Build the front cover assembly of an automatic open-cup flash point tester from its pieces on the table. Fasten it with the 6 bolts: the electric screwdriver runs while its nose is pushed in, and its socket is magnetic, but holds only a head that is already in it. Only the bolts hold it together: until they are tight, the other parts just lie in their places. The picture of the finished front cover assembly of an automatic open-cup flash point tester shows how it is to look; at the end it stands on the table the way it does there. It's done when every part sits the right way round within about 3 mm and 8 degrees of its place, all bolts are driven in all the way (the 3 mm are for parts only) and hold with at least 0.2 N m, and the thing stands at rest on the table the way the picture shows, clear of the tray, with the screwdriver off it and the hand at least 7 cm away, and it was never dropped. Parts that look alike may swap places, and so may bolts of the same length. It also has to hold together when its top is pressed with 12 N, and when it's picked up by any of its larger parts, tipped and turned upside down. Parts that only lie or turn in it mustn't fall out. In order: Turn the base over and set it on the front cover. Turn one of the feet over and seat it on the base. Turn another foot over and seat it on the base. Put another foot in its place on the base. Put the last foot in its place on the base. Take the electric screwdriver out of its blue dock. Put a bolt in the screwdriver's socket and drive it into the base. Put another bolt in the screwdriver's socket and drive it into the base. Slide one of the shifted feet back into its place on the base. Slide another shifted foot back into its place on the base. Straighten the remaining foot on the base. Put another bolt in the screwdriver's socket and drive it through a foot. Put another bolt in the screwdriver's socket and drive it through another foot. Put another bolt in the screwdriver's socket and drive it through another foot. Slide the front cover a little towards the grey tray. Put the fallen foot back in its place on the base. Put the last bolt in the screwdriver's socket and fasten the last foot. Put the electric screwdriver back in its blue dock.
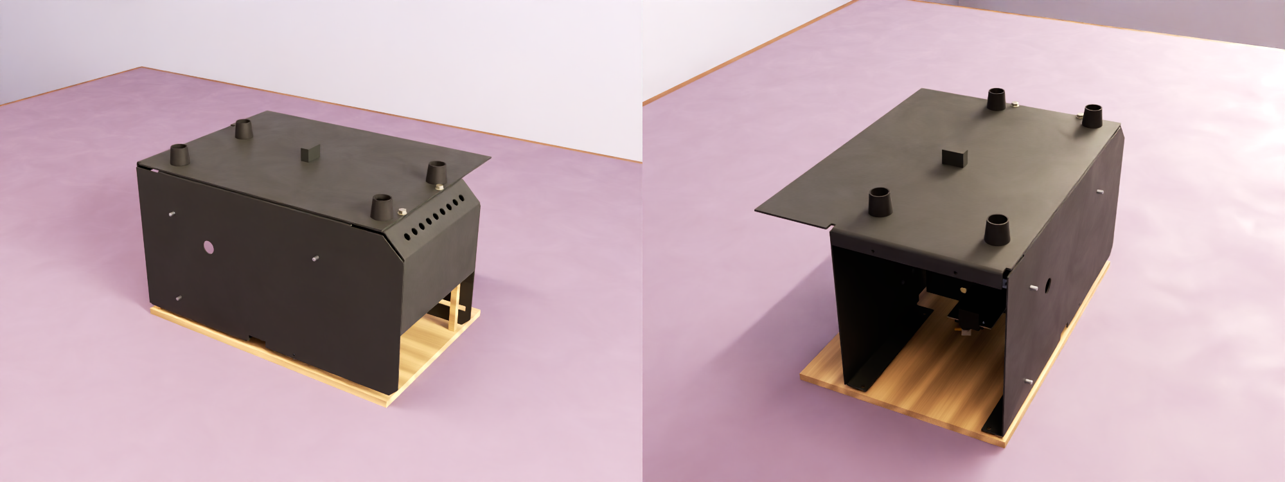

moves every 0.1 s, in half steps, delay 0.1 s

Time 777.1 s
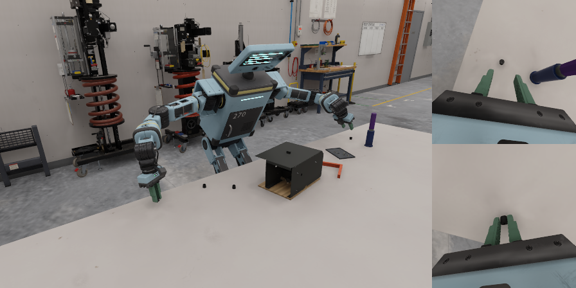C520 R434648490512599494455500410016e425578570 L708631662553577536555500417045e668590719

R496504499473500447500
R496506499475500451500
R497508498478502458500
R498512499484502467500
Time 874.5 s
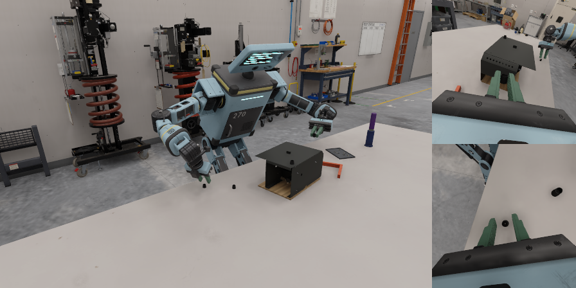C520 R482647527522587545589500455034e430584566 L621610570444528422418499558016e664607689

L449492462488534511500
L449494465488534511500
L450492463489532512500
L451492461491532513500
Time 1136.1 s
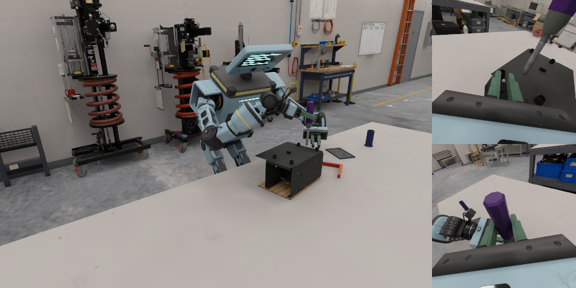C520 R606577539593538497497500400028e493602549 L612613539476531408403500526014e648617660

L499504502
L499504502
L500504500
hold
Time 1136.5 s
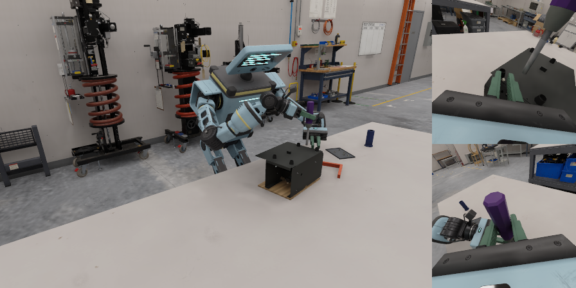C520 R606577539593538497497500400028e493602549 L612614539476531408403499525014e647618660

L500504500
L500504500
L498504499
L498504499e504494501
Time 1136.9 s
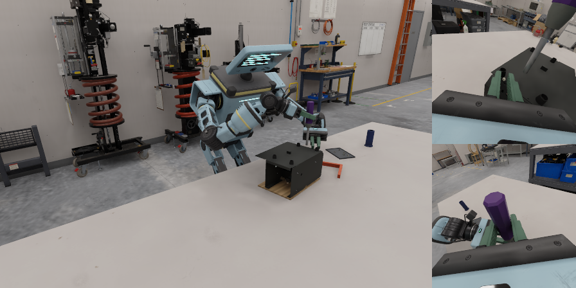C520 R606577539593538497497500400028e493602549 L612614538476531408403500525014e647618660

L500500500e500500500
hold
hold
hold
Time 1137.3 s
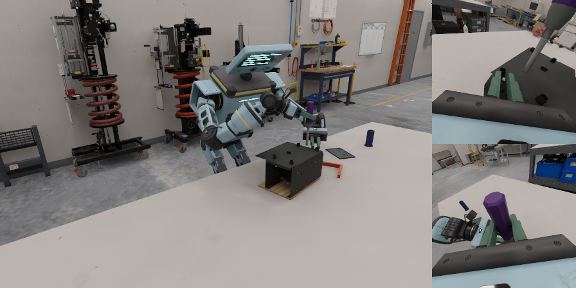C520 R606577539593538497497500400028e493602549 L612614538476531408403499525014e647618660

hold
hold
hold
hold
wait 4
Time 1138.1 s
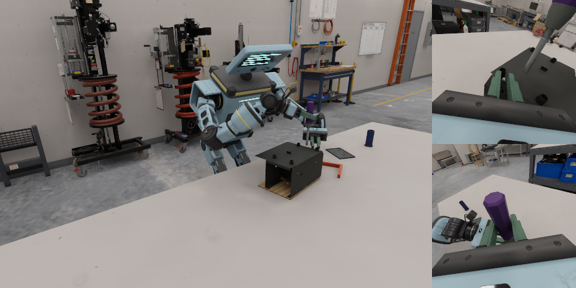C520 R606577539593538497497500400028e493602549 L612614538476531408403500525014e647618660

hold
hold
hold
hold
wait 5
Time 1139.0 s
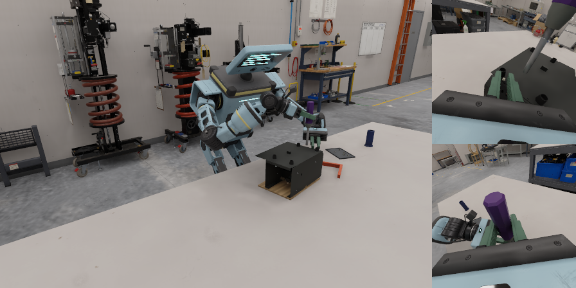C520 R606577539593538497497500400028e493602549 L612614538476531408403499525014e647618660

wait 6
L499500502500500500496
hold
L500500500500500500497
hold
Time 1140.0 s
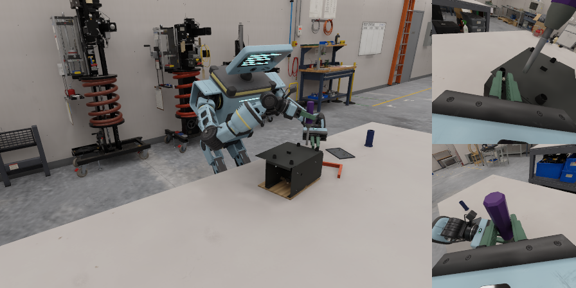C520 R606577539593538497497500400028e493602549 L612614539476531408403500525010e647618660

L500500500500500500497
hold
hold
hold
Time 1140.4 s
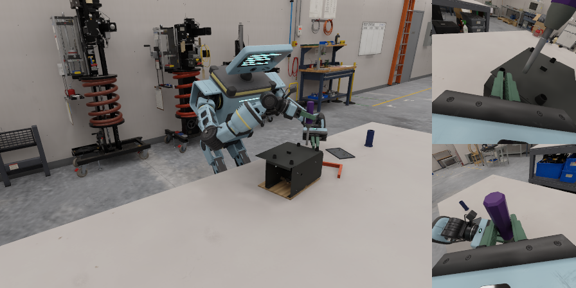C520 R606577539593538497497500400028e493602549 L612614538476531408403499525006e647618660

hold
hold
hold
hold
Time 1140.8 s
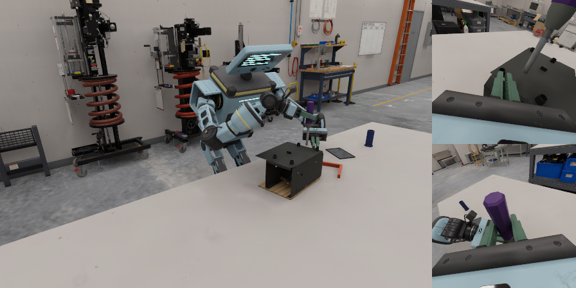C520 R606577539593538497497500400028e493602549 L612614538476531408403500525006e647619660

hold
hold
hold
hold
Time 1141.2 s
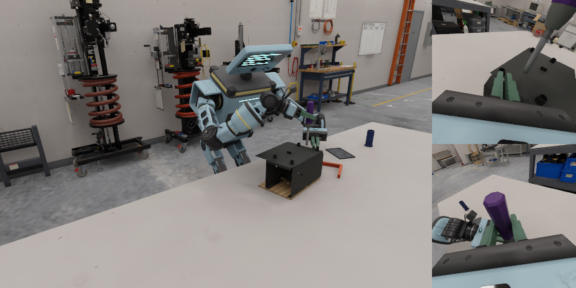C520 R606577539593538497497500400028e493602549 L612614538476531408403500525006e647619660

hold
hold
hold
hold
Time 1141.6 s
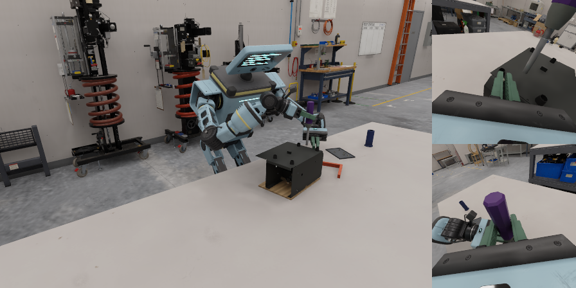C520 R606577539593538497497500400028e493602549 L612614538476530408403500525006e647619660

hold
hold
hold
hold
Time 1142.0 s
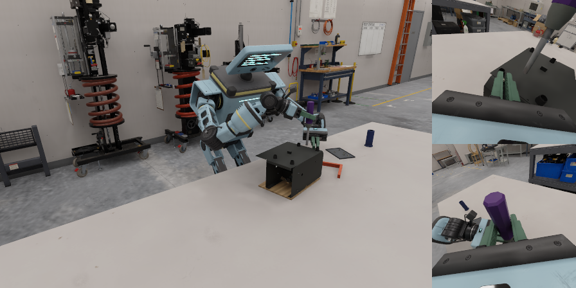C520 R606577539593538497497500400028e493602549 L612614538476530408403500525006e647619660

hold
hold
L499498502
hold
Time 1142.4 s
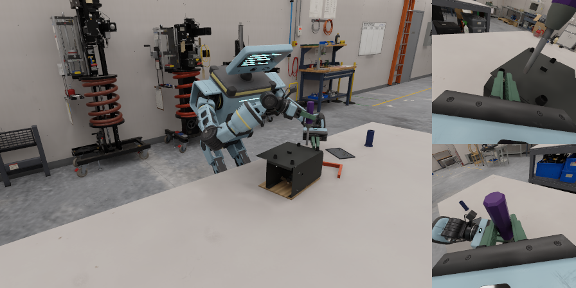C520 R606577538593538497497500400028e493602549 L612614538476530408403500525006e647619660

hold
L498496503
hold
hold
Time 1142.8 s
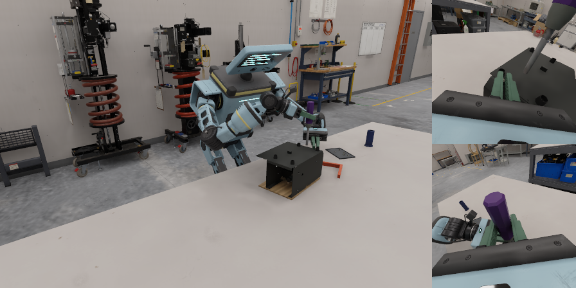C520 R606577539593538497497500400028e493602549 L612614538476531408403499525006e647618660

L499496502500502500500
hold
hold
hold
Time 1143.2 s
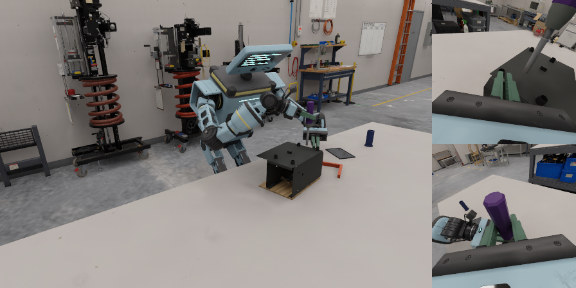C520 R606577539593538497497500400028e493602549 L612614538476531408403500525006e647618660

hold
hold
hold
hold
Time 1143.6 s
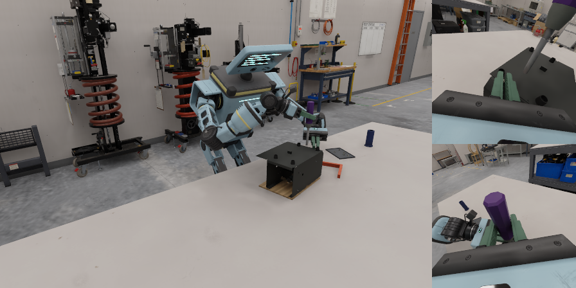C520 R606577539593538497497500400028e493602549 L612614538476531408403499525006e647618660

hold
hold
hold
hold
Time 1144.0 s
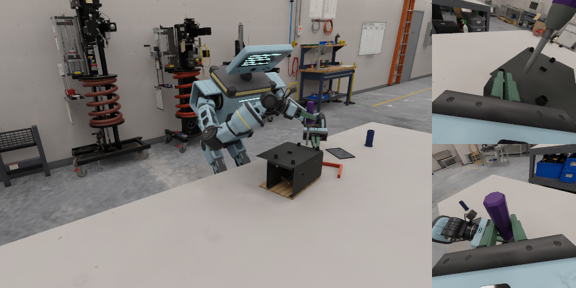C520 R606577538593538497497500400028e493602549 L612614538476531408403499525006e647618660

hold
hold
hold
hold
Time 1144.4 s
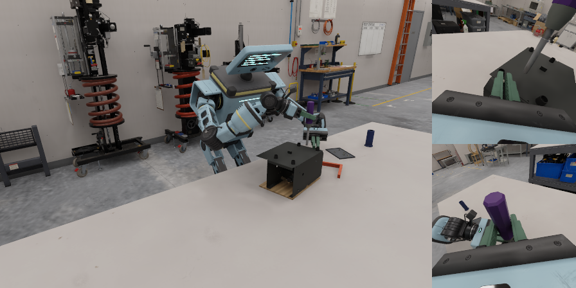C520 R606577538593538497497500400028e493602549 L612614538476531408403499525006e647618660

hold
hold
hold
hold
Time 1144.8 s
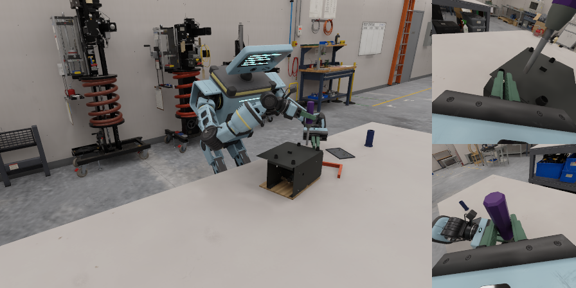C520 R606577538593538497497500400028e493602549 L612614538476531408403499525006e647618660

hold
hold
hold
hold
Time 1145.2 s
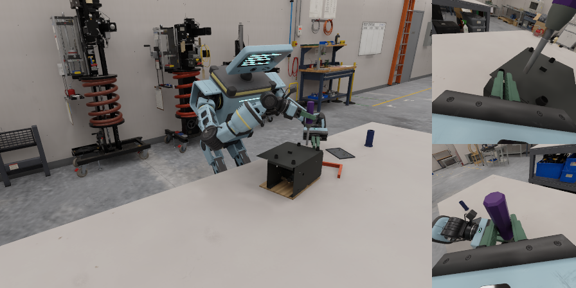C520 R607577539593538497497500400028e493602549 L612614538476531408403499525006e647618660

hold
L496498502500500500506
hold
L496498502
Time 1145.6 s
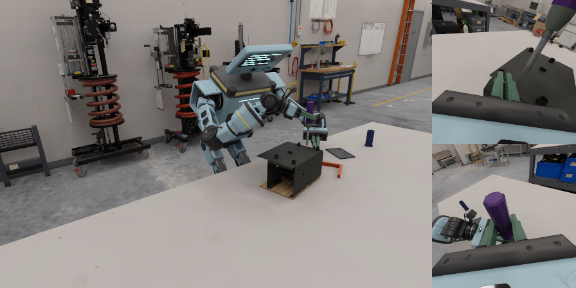C520 R607577539593538497497500400028e493602549 L613614538476531408403500525006e647618660

hold
hold
hold
hold
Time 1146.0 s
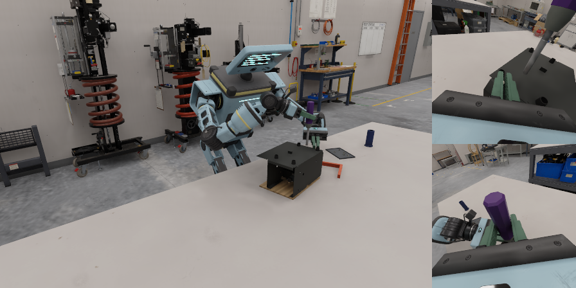C520 R606577538593538497497500400028e493602549 L612614538476531408403500525006e647618660

hold
hold
hold
hold
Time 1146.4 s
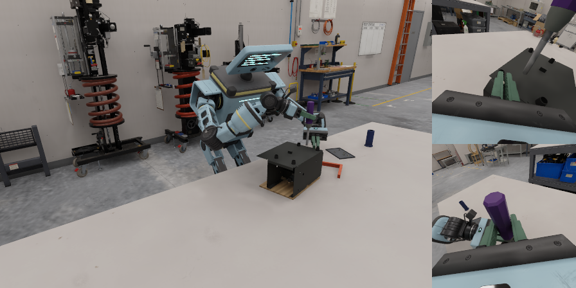C520 R606577538593538497497500400028e493602549 L612614538476531408403500525006e647618660

hold
hold
L498504503503500499506
L502504501502500501506
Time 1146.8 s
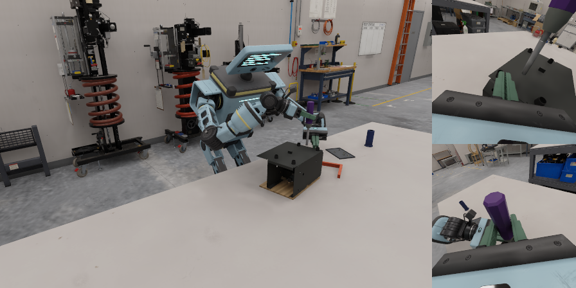C520 R606577539593538497497500400028e493602549 L612613538476531408403500525002e647618660

L502504501502500501490
hold
L502504501501500498500
hold
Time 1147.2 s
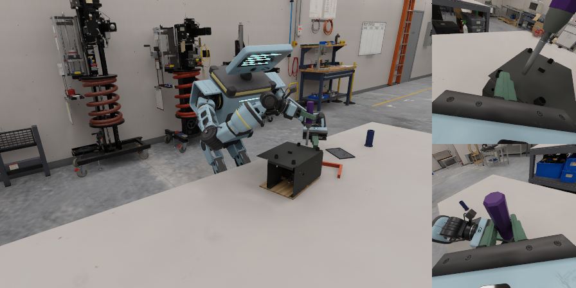C520 R606577539593538497497500400028e493602549 L612613538475531408403499525000e647618660

hold
hold
hold
hold
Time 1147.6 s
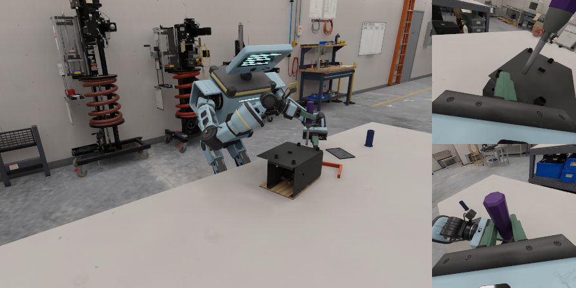C520 R606577539593538497497500400028e493602549 L612613538476531408403500526000e647618660

hold
hold
hold
hold
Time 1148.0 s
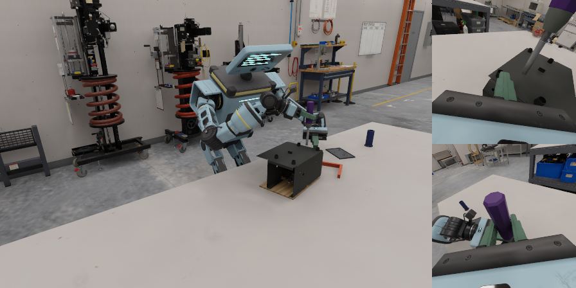C520 R606577539593538497497500400028e493602549 L612613538476531408403500526000e647618660

hold
hold
hold
hold
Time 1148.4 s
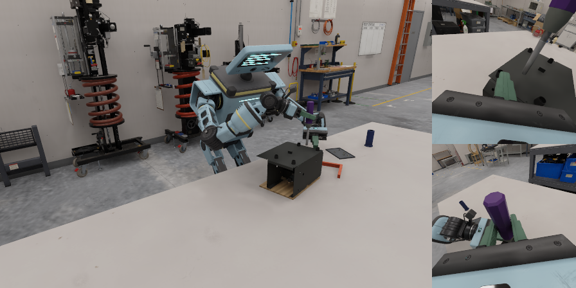C520 R606577539593538497497500400028e493602549 L612613539476531408403500526000e647618660

hold
hold
hold
hold
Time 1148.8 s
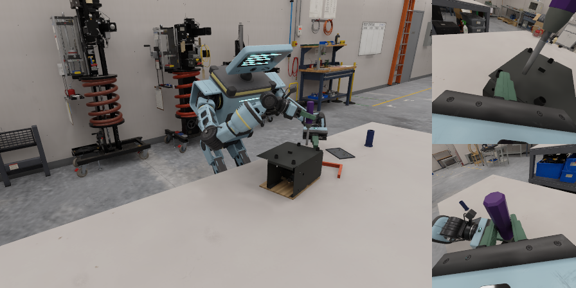C520 R606577539593538497497500400028e493602549 L612613538476531408403500526000e647618660

hold
hold
hold
hold
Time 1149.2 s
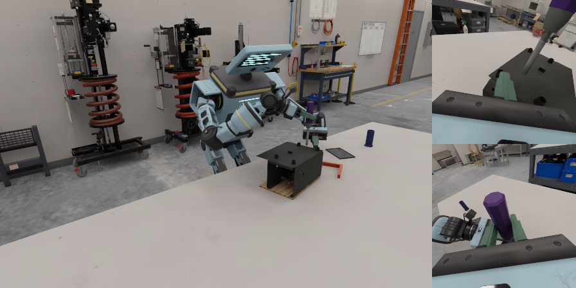C520 R606577539593538497497500400028e493602549 L612613539476531408403500526000e647618660

hold
hold
hold
hold
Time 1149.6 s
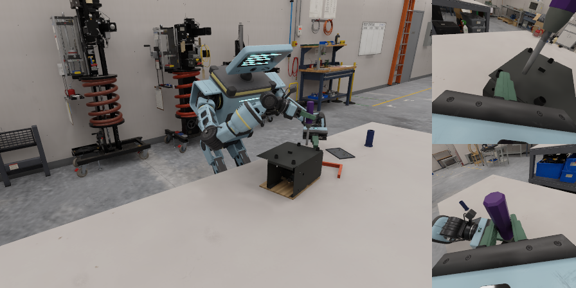C520 R606577539593538497497500400028e493602549 L612613539476531408403500525000e647618660

hold
hold
hold
hold
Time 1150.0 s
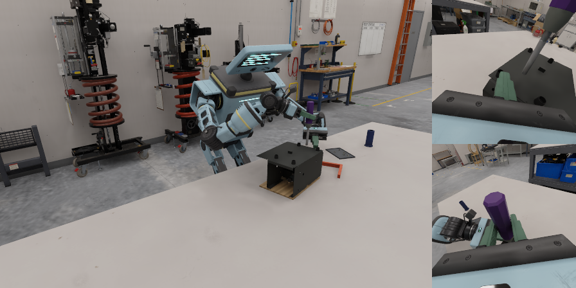C520 R606577539593538497497500400028e493602549 L612613539476531408403500526000e647618660

hold
hold
hold
hold
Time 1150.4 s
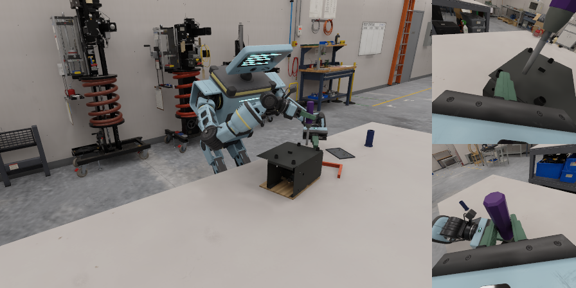C520 R606577539593538497497500400028e493602549 L612613539476531408403500525000e647618660

hold
hold
hold
hold
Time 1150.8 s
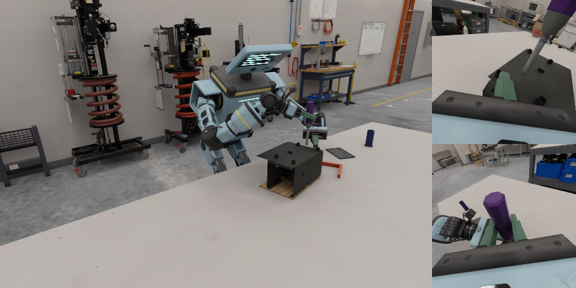C520 R606577539593538497497500400028e493602549 L612612539476530408403500526000e647618660

hold
hold
hold
hold
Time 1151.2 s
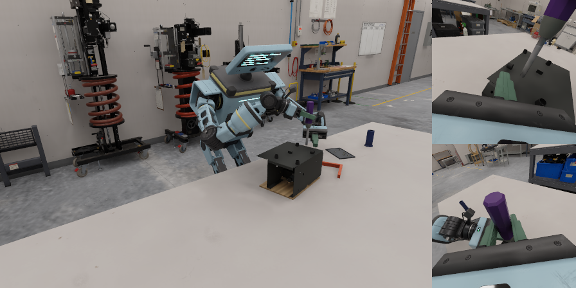C520 R606577539593538497497500400028e493602549 L612611538475529408403500526000e647618660

hold
hold
hold
hold
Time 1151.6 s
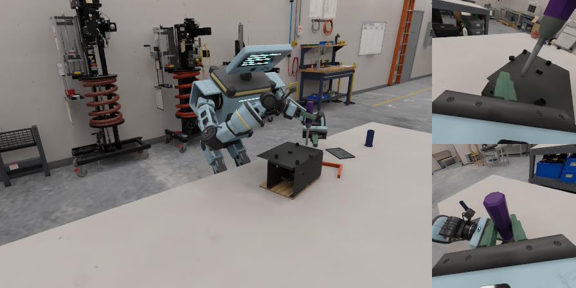C520 R606577539593538497497500400028e493602549 L611611538475529408403500526000e647618660

hold
hold
hold
hold
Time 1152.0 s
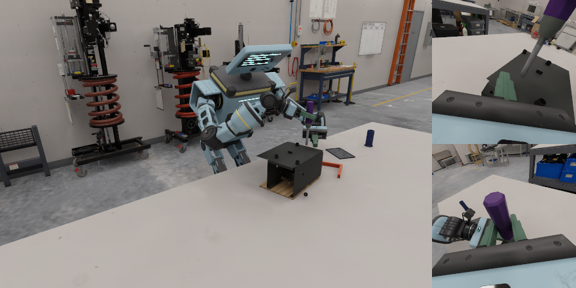C520 R606577539593538497497500400028e493602549 L611611538475529408403500526000e647618660

hold
hold
hold
hold
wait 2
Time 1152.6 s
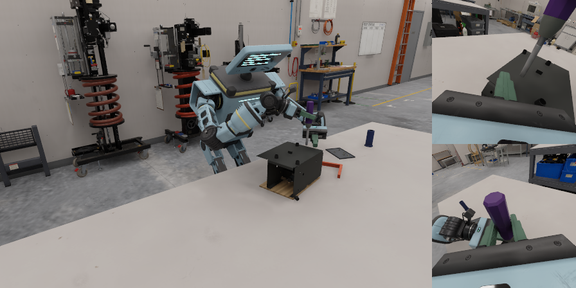C520 R606577539593538497497500400028e493602549 L611611538475529408403500526000e647618660

hold
hold
hold
hold
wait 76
